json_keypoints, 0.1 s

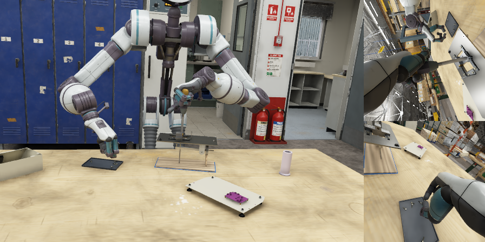R 669 -336 46, -6 11 -99, 85 52 0, 0, tips 24 46 133, 27 71 135, 9 55 93. L 674 -16 269, 91 2 -41, -6 99 -8, 0, tips 85 -118 98, 31 -40 85, 7 -41 73. Base. Camera 1966 -312 532, -95 20 -24, 19 98 6
{"right": {"points": [676.3, -349.5, 165.3, 660.2, -341.5, 46.2, 677.3, -331.1, 46.3], "thumb": [24.2, 45.6, 133.0], "index": [27.0, 71.0, 135.2], "middle": [8.8, 54.6, 92.6]}, "left": {"points": [564.2, -19.1, 318.2, 672.9, -6.2, 268.0, 674.2, -26.1, 269.6], "thumb": [84.5, -117.9, 97.6], "index": [31.3, -40.2, 85.0], "middle": [7.2, -41.5, 73.1]}, "base": [0.0, 0.0, 0.000]}

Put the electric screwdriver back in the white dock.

{"right": {"points": [676.2, -349.3, 165.6, 660.0, -341.4, 46.5, 677.1, -331.0, 46.6], "thumb": [23.8, 45.6, 133.2], "index": [26.9, 70.3, 135.0], "middle": [8.8, 54.6, 92.0]}, "left": {"points": [564.3, -19.2, 318.8, 672.9, -6.3, 268.4, 674.2, -26.2, 270.1], "thumb": [83.3, -118.1, 98.5], "index": [31.9, -41.5, 79.1], "middle": [7.6, -46.5, 68.8]}, "base": [0.1, 0.0, 0.000]}
